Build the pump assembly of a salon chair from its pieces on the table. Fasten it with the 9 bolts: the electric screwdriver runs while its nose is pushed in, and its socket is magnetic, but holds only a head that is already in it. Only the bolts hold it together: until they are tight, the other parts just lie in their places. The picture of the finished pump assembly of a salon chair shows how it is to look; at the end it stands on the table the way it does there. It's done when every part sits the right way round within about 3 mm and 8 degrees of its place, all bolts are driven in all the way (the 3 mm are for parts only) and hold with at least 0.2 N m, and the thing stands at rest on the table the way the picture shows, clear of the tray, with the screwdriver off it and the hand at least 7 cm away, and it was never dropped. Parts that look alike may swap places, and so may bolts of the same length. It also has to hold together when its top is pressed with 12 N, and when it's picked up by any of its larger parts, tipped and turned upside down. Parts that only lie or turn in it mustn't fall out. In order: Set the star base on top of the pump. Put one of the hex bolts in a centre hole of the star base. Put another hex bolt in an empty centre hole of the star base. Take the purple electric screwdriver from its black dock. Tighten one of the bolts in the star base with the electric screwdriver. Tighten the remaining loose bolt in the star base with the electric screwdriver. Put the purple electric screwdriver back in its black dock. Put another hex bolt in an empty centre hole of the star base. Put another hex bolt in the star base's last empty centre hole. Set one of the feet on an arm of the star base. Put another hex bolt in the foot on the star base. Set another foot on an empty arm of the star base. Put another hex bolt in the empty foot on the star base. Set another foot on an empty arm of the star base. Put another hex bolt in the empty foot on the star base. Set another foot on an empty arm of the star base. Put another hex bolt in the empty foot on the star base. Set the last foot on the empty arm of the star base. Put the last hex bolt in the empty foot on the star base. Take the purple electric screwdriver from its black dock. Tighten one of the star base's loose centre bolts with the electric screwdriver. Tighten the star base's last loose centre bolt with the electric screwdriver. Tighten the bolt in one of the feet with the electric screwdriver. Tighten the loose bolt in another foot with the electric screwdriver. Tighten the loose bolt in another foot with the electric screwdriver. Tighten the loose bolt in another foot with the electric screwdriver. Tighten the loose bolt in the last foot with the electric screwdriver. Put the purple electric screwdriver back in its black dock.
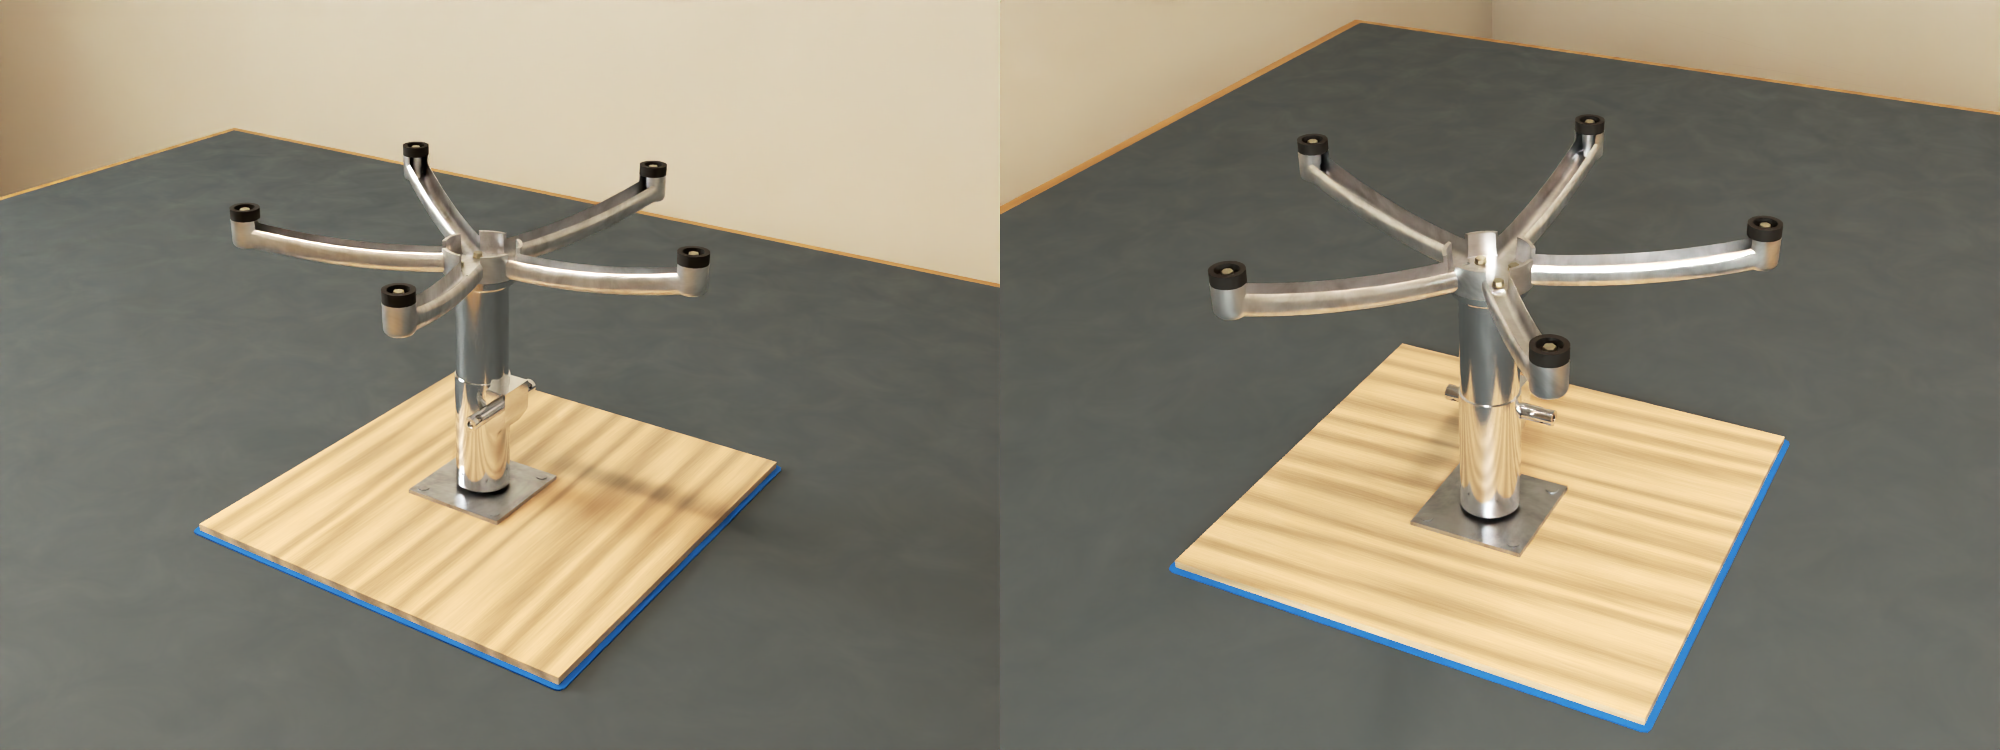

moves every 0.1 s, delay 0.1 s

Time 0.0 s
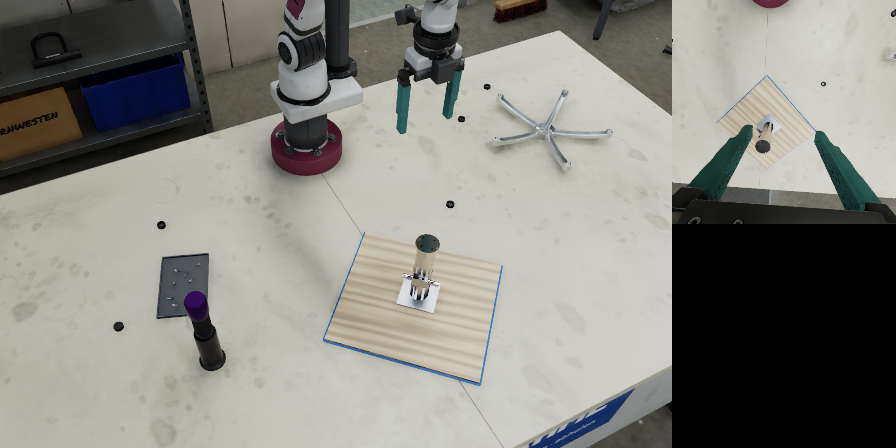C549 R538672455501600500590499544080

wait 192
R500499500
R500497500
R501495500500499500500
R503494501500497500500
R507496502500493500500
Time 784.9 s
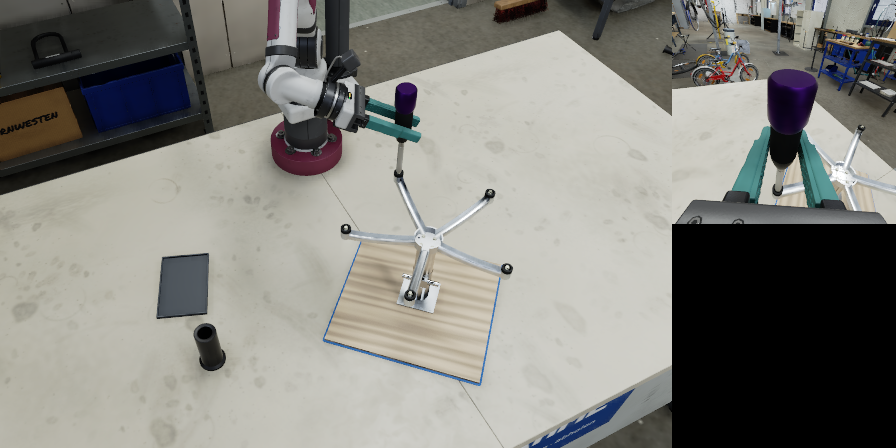C549 R535676456593537497497499400031

hold
hold
hold
hold
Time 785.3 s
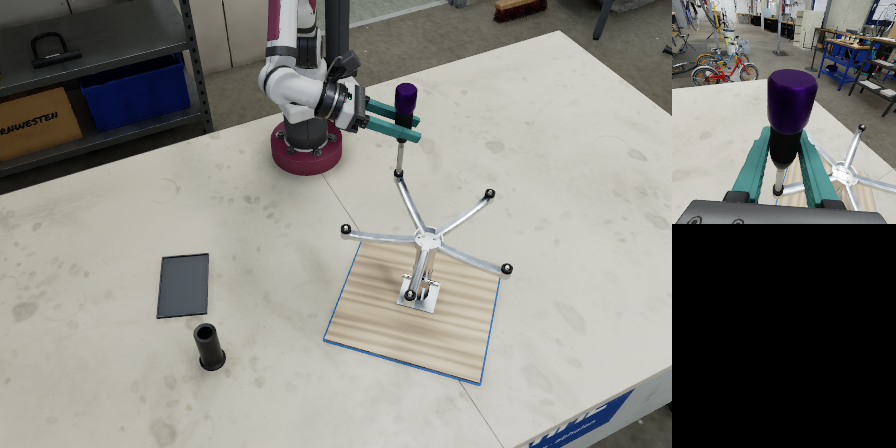C549 R535677457593538497497499400031

hold
R501500501
hold
hold
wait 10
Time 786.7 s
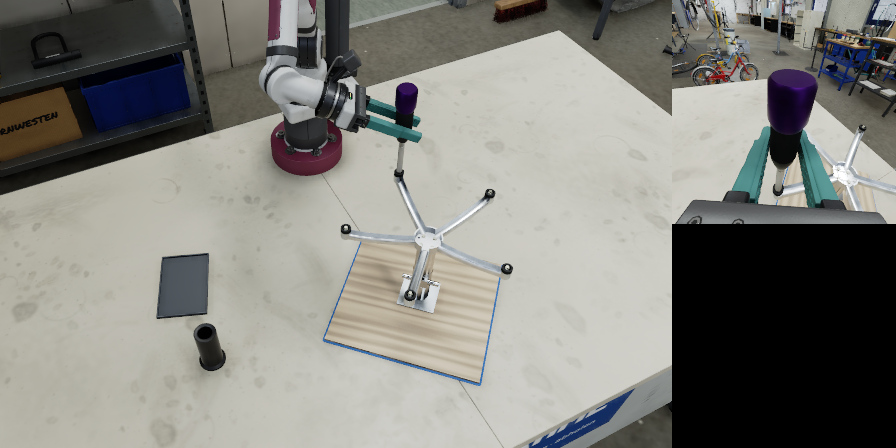C549 R536677457593538497497499400031

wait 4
R499501500
hold
R499502500
R500504500
R500504500
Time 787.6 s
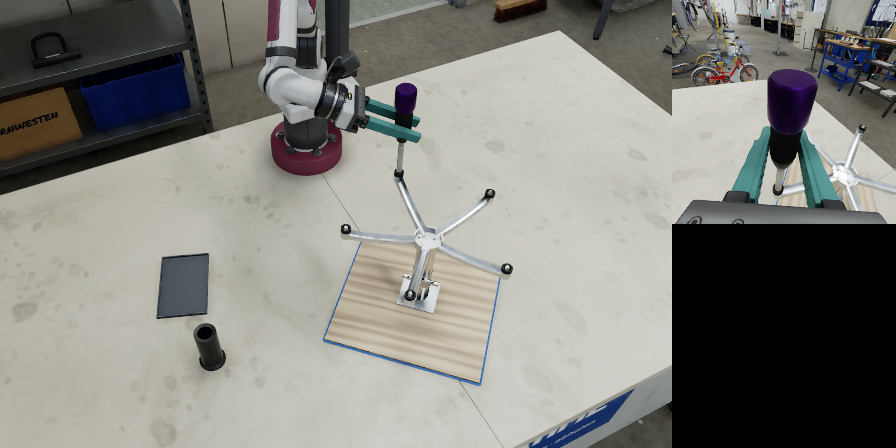C549 R536677457593537497497499400031

R500503499
hold
R500502500500500500500
hold
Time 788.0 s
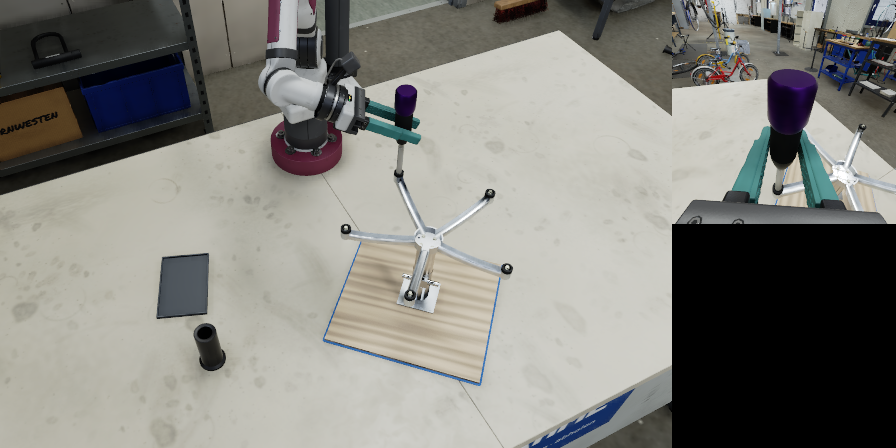C549 R536678456593537497497499400031

R500503500
hold
hold
hold
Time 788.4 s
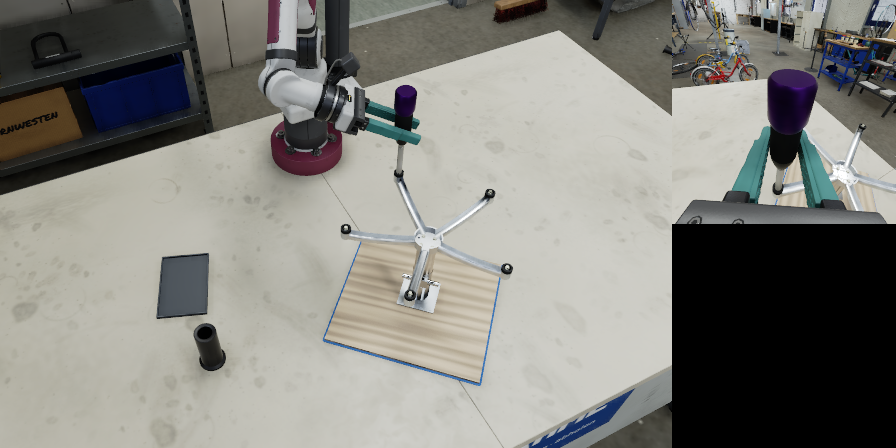C549 R535678456593537497497499400031

R500503500
hold
hold
hold
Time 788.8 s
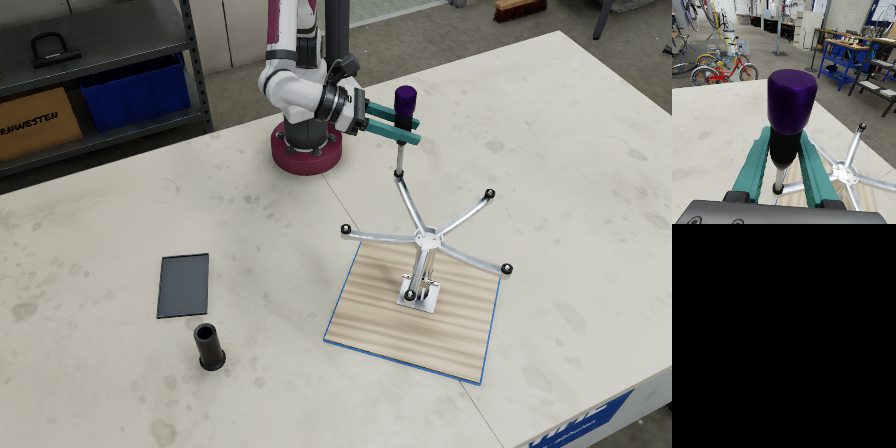C549 R535678456593537497497499400031

hold
R500503500
hold
R500503500
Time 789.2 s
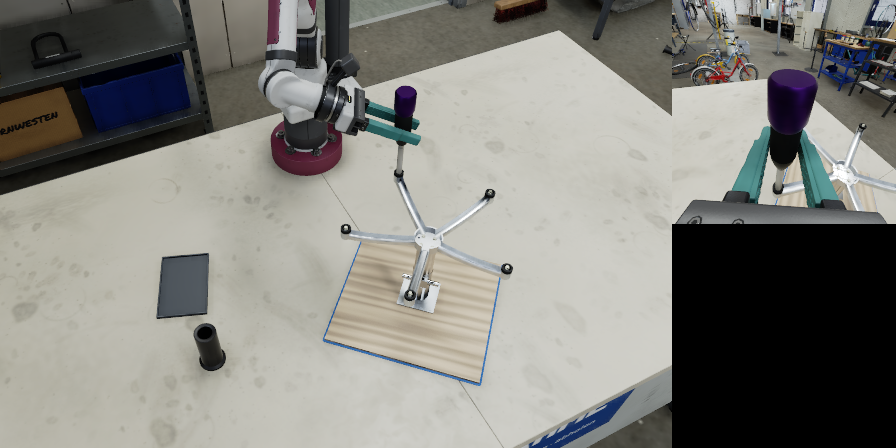C549 R535678456593537497497499400031

hold
R500503500
hold
R500503500
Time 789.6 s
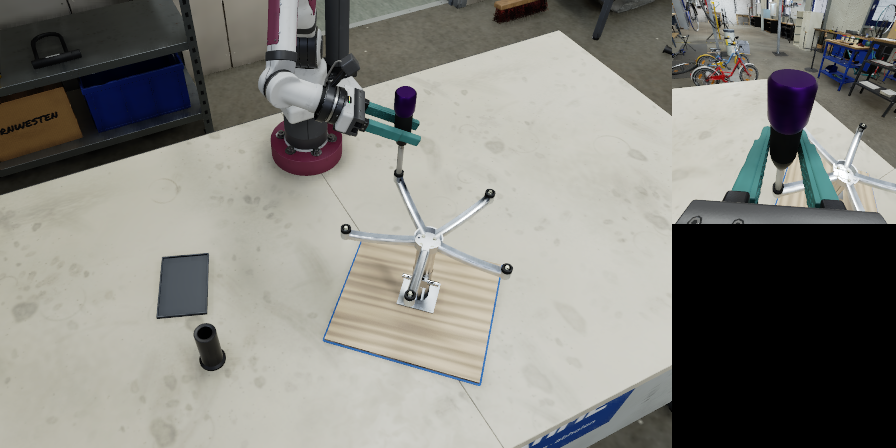C549 R535678456593537497497499400031

hold
R500503500
hold
R500503500
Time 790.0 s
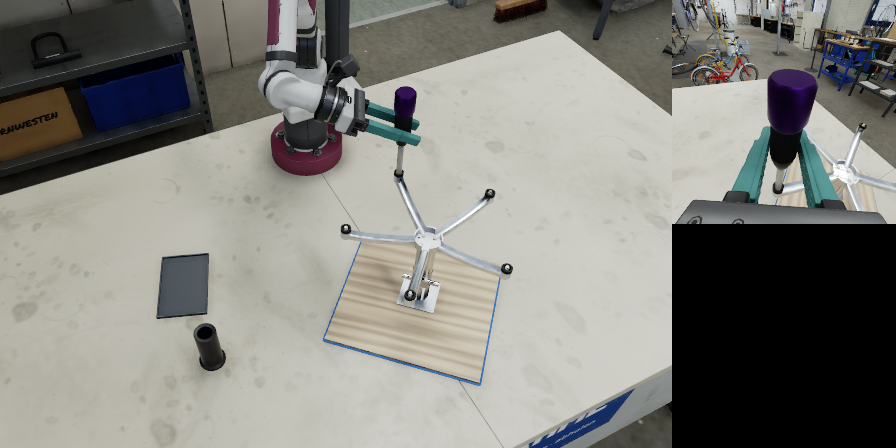C549 R535679456593537497497499400031

hold
R500504500
hold
hold
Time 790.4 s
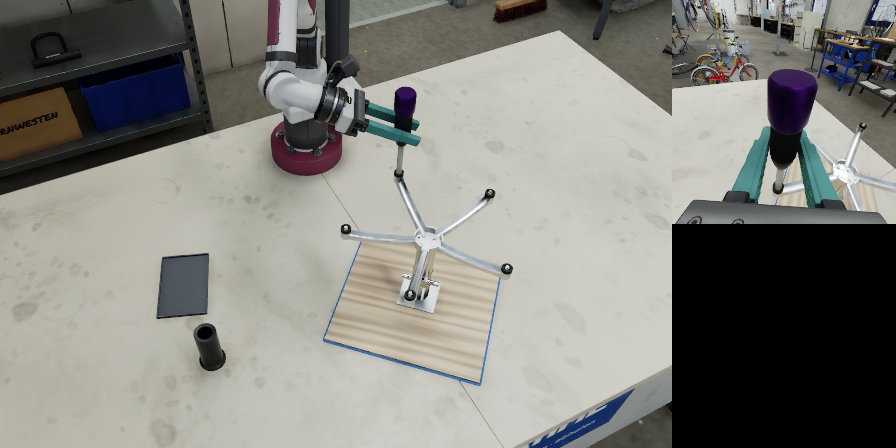C549 R535679456593537497497499400031

hold
hold
hold
hold
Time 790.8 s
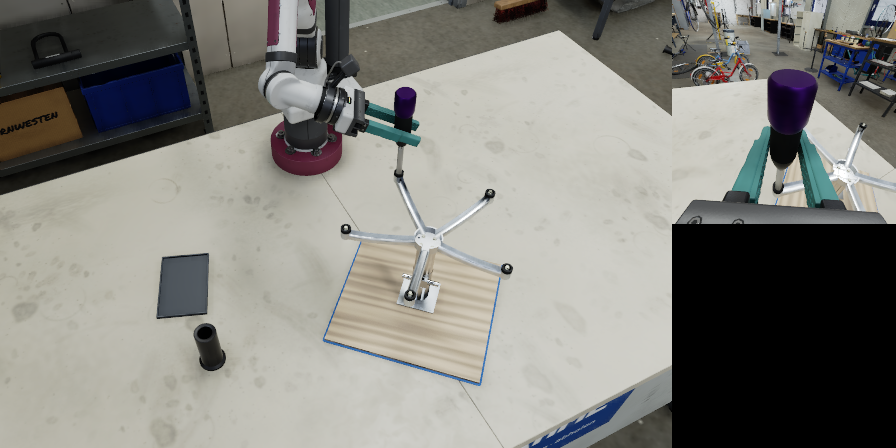C549 R535679456593537497497499400031

hold
hold
hold
hold
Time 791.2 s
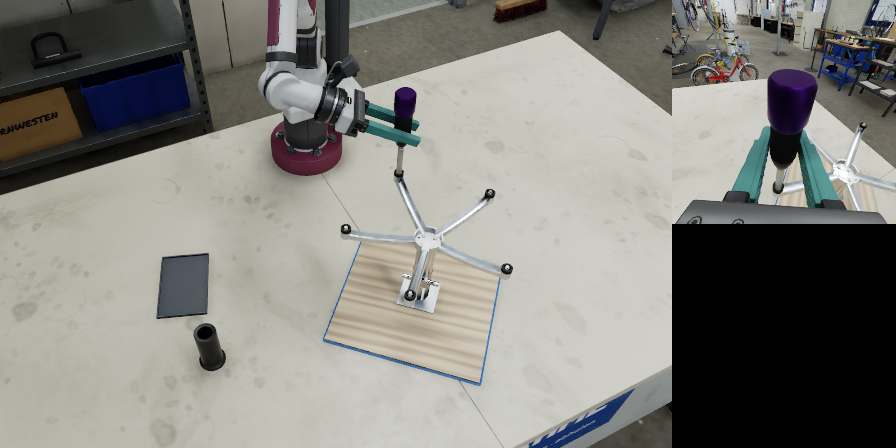C549 R535679456593537497497499400031

hold
hold
hold
hold
